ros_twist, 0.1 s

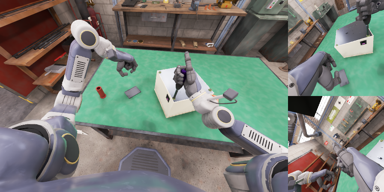R 417 -49 1133, 26 96 10, 94 -28 18, 0, tips 65 95 80, 22 35 63, 6 31 58, -11 28 52, -28 41 70. L 470 133 1040, -6 -6 -100, -73 68 0, 5, tips 17 -32 107, 18 -62 108, 6 -43 74, -10 -41 66, -21 -39 59. Base. Camera 104 9 1380, 57 7 -82, 13 -99 0

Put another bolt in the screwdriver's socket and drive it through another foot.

right_twist: {linear: {x: 0.000, y: 0.000, z: 0.000}, angular: {x: 0.00, y: 0.00, z: 0.00}}
right_gripper: {position: 0.000}
right_thumb: {thumb_x: 0.000, thumb_y: 0.000, thumb_z: 0.000}
right_index: {index_x: 0.000, index_y: 0.000, index_z: 0.000}
right_middle: {middle_x: 0.000, middle_y: 0.000, middle_z: 0.000}
right_ring: {ring_x: 0.000, ring_y: 0.000, ring_z: 0.000}
right_little: {little_x: 0.000, little_y: 0.000, little_z: 0.000}
left_twist: {linear: {x: 0.000, y: 0.000, z: 0.000}, angular: {x: 0.00, y: 0.00, z: 0.00}}
left_gripper: {position: 0.005}
left_thumb: {thumb_x: 0.000, thumb_y: 0.000, thumb_z: 0.000}
left_index: {index_x: 0.000, index_y: 0.000, index_z: 0.000}
left_middle: {middle_x: 0.000, middle_y: 0.000, middle_z: 0.000}
left_ring: {ring_x: 0.000, ring_y: 0.000, ring_z: 0.000}
left_little: {little_x: 0.000, little_y: 0.000, little_z: 0.000}
cmd_vel: {linear: {x: 0.000, y: 0.000}, angular: {z: 0.00}}
